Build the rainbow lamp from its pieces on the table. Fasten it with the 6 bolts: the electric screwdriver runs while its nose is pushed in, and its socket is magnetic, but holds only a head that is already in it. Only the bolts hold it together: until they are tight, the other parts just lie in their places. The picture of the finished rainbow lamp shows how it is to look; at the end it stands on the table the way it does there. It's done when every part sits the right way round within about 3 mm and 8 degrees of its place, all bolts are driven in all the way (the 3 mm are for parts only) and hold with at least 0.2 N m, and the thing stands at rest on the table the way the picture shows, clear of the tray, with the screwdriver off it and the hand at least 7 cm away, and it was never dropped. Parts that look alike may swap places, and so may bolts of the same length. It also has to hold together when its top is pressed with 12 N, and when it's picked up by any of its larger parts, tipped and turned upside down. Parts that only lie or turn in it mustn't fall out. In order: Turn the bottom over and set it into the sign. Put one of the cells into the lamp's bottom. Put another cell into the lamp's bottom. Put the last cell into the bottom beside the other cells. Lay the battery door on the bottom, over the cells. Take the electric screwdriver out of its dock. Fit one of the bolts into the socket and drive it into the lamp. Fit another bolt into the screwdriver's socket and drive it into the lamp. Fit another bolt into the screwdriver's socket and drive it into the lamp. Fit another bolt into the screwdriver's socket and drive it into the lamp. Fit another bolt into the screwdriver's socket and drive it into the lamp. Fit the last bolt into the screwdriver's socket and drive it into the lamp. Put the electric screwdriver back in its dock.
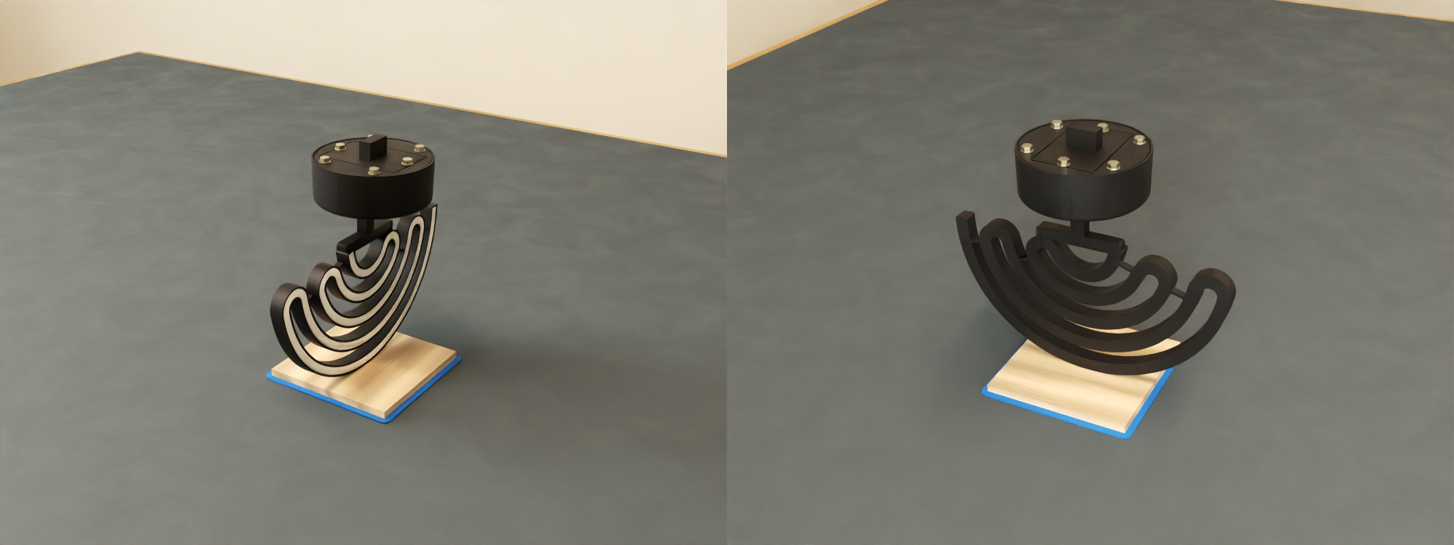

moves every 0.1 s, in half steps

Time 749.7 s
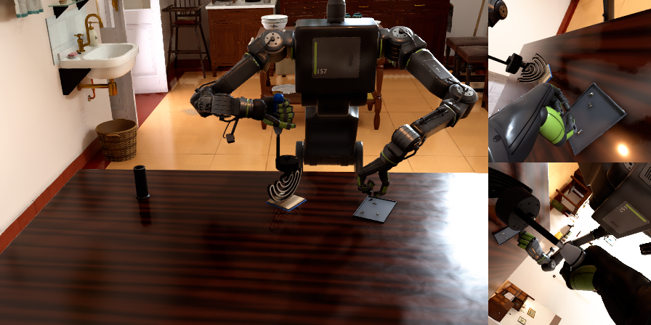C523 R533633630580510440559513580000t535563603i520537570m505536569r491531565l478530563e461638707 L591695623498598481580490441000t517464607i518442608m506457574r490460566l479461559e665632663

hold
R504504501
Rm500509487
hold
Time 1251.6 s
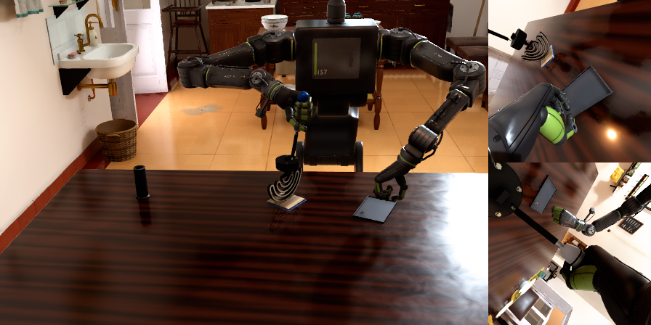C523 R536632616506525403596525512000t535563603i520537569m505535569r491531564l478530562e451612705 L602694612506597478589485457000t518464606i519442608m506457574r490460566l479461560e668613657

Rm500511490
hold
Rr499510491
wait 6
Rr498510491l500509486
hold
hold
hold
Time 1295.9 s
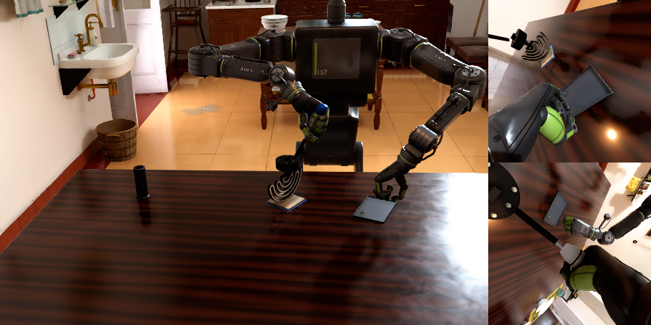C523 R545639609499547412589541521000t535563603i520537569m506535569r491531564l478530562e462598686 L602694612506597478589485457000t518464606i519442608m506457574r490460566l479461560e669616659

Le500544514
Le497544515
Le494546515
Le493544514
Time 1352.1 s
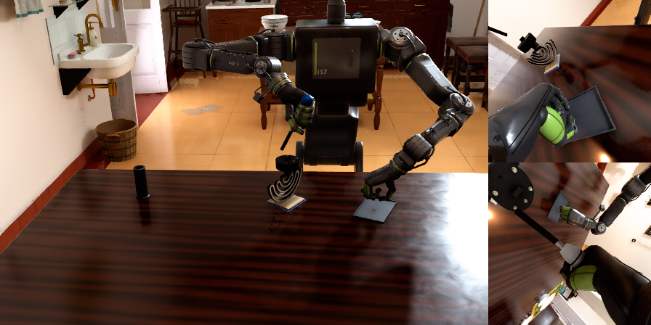C523 R534632609499548412589541521000t535563603i520537569m506535569r491531564l478530562e457595692 L595699623499600497594500466000t518464606i518442608m507456574r490460566l478461560e666642669

Rm500511490
hold
Rl501509486
hold
hold
hold
hold
hold
hold
hold
hold
hold
hold
hold
hold
hold
hold
hold
hold
Rm500511489
Rr499510490
hold
hold
hold
hold
hold
Rm499511490l500509486
hold
hold
hold
hold
hold
Rr499510491
Rm500511490
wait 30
Ri500507488
hold
hold
hold
hold
hold
hold
hold
hold
Ri501507488
hold
hold
hold
hold
hold
hold
hold
hold
hold
hold
Ri501507487
hold
hold
hold
hold
hold
hold
hold
R500496503r498510491
R489484505 L500496503498490499500
R475470504 L500496500498478499500t500501501
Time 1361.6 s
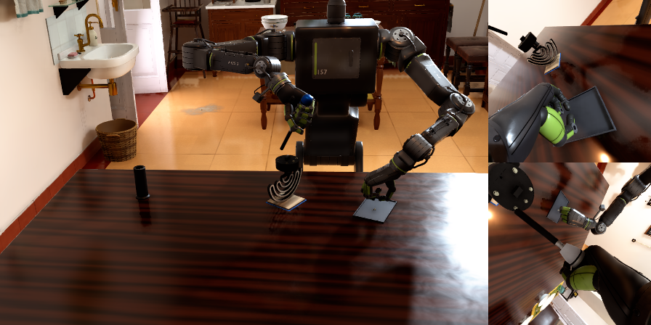C523 R533631609499548412589541521000t535563603i520537569m505535569r491531564l478530562e456594693 L595699623499600497595500469000t518464606i518442608m507456574r490460566l478461560e666642669

R469464505 L500496500500468500500t500500501e521496512
R471468507 L500494500500460500500
R477472506 L501494498500456500500t500499500
R483478503 L500496500499452502500
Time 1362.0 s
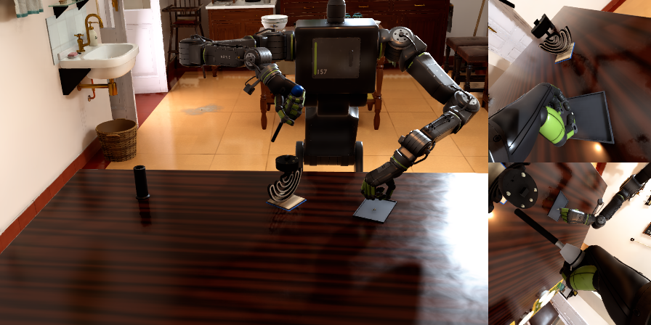C523 R527625609499547412589540521000t535563603i520537569m505535569r490531564l478530562e454593697 L595698623500600497600499497000t518464607i518442608m507456574r490460566l478461560e672641673

R491486503r499510491 L500494500499448502500
L501494498500446500500
L500494500500448500500
L500494500500448500500
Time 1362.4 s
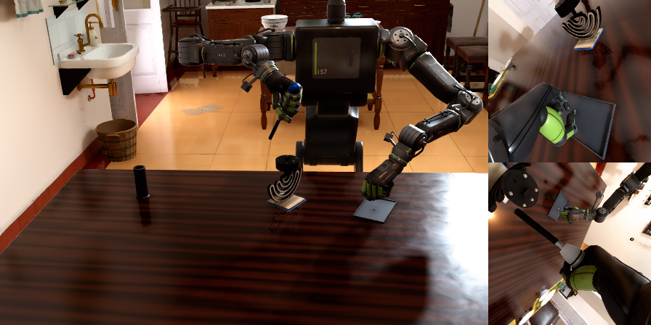C523 R525623609499548412589541521000t535563603i520537569m505535569r491531564l478530562e453592698 L595698622502600497593500536000t518464607i518442608m507456574r490460566l478461560e676642677

L499496502500448500500
L499496502500448500500
L500494500500448500500
Rr499510490 L500494500500448500500
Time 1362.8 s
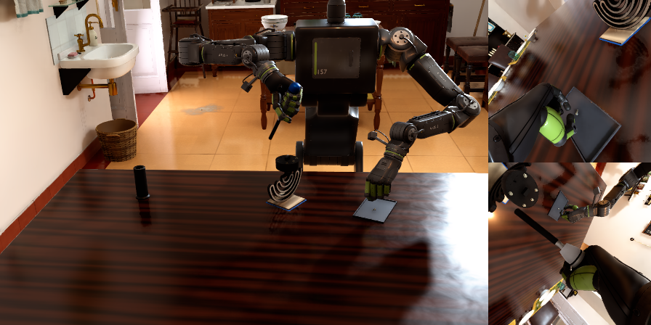C523 R525624609499548412589541521000t535563603i520537569m505535569r491531564l478530562e453592698 L595697622502600498572500570000t518464607i518442608m507456574r490460566l478461560e675647681

L500494500498448499500
L500494500498446499500
L500494500500446500500
Ri500507488 L500496503500448500500
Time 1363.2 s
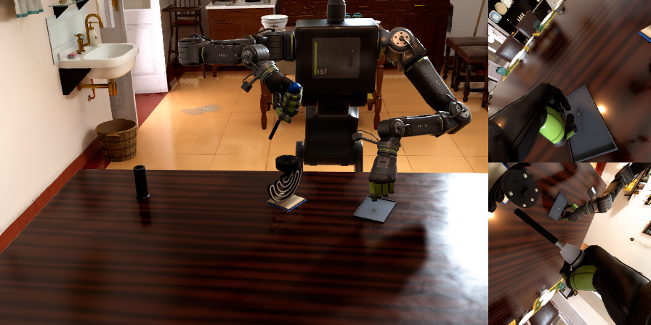C523 R525624609499548412589541521000t535563603i520537569m505535569r491531564l478530562e453592698 L595696622503600499538500592000t518464607i518442608m507456574r490460566l478461560e669654683

L499496502500448500500
Rm500512491 L499496502500450500500
L499500502500456497500
L500506500500464497500
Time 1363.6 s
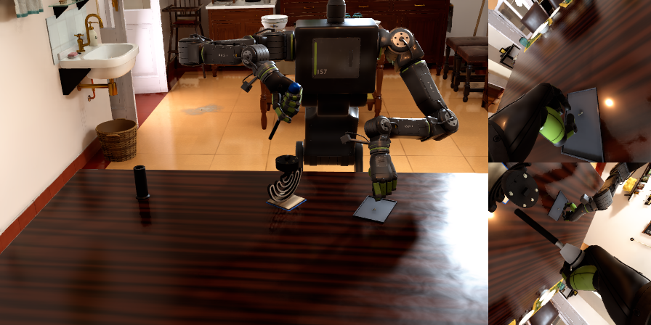C523 R525624609499548412589541521000t535564602i520537569m506535569r491531564l478530562e453592698 L594696622503600500501500600000t518464607i518442608m507456574r490460566l478461560e659660684

L502508501500472500500
Rm500511490r500510491 L502508501500480500500e482504497
L500508503500490500500
L502506501500496500500
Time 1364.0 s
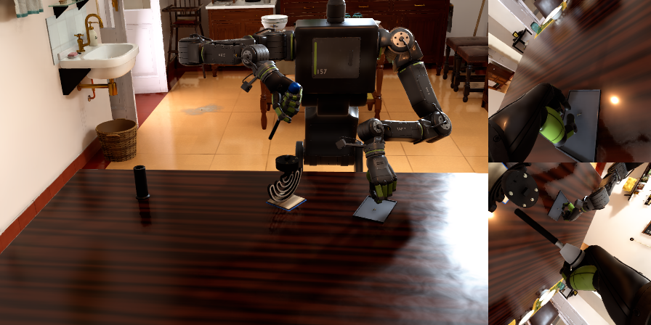C523 R525623609499547412589541521000t535564602i520537569m506535569r491531564l478530562e453592698 L594698622503600500486500599000t518464607i518442608m507456574r490460566l478461560e655661684

L502504501
Ri501507487
Rr499510491 L500498503
hold
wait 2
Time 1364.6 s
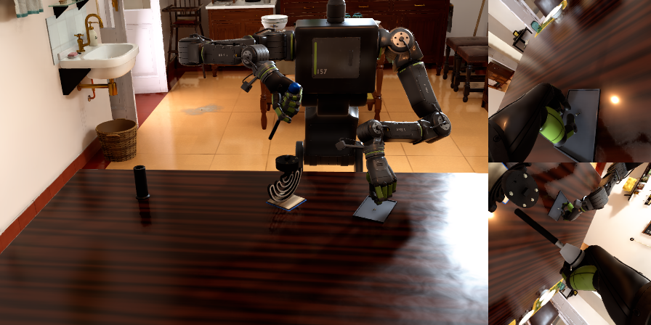C523 R525624609499548412589541521000t535563603i520537569m505535569r491531564l479530562e453592698 L594699622503600501485500599000t518464607i518442608m507456574r490460566l478461560e655662684

hold
Rr498510491
hold
hold
hold
hold
hold
Rr499510490
hold
Rl501509486
hold
Rm499511489
hold
hold
hold
hold
hold
Rm500511490
Rl500509486
hold
Rr499510491
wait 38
Rm500512491
hold
hold
Ri500507487
hold
hold
Rm500511490
hold
hold
hold
hold
Rm499511490
hold
hold
hold
hold
hold
hold
hold
hold
Ri501507487m500511490
hold
hold
hold
hold
hold
hold
hold
hold
hold
Rm500511489
hold
hold
hold
hold
hold
Rm500511490
hold
L502502501
L498512499
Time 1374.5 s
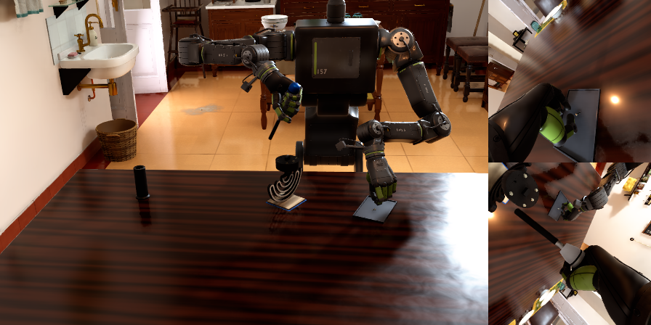C523 R525624609499548412589541521000t535563603i520537569m506535569r491531564l478530562e453592698 L594699621503600501485500599000t518464607i518442608m507456574r490460566l478461560e655662685

L496520499500502500500
L494524498
L497524498
L500518500
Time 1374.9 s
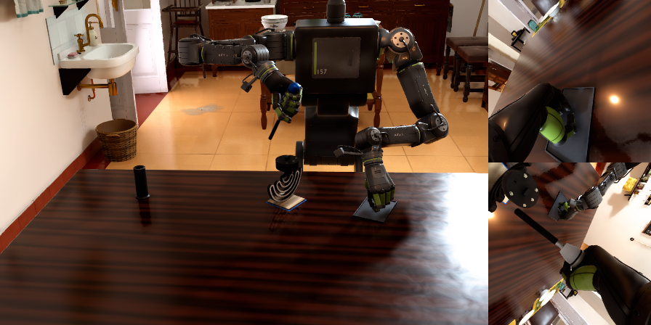C523 R525624609499548412589541521000t535563603i520537569m506535569r491531564l478530562e453592698 L593705621504600501486500599000t518464607i518442608m507456574r490460566l478461560e653663685

Rl500508486 L500512503t500500499i500501499
L500506503t500498498i500503498m500500498r500500498l501500498
L502504501m500500497r500500497
Li500503499m500500497l501500497
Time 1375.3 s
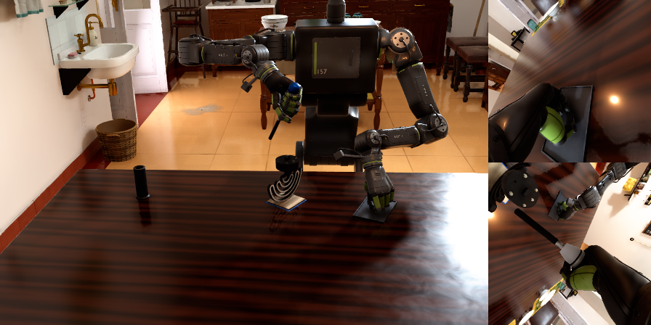C523 R525624609499548412589541521000t535563603i520537569m506535569r491531564l478530561e453592698 L593707621503600501486500599000t518462605i519444606m507456571r490460563l479461558e653663686

Li500501500m500500497r500500497l501500497
Lm500500497r500500497
Lt500499500i500501500m500500497l500499498
Rm499511490 Lm500500497r499499498
Lt500499500l500499499
Ri501507488 Lt500499500l500499499
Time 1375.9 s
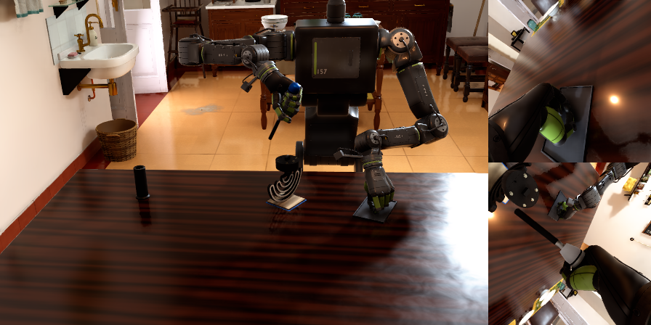C523 R525624609499548412589541521000t535563603i520537569m505535569r491531564l478530561e453592698 L593707621503600501486500599000t518461605i519446606m507456567r490459560l479460554e653663686

Rl500509486 Lt500499500i500501500r500499499
hold
Lt500499500
hold
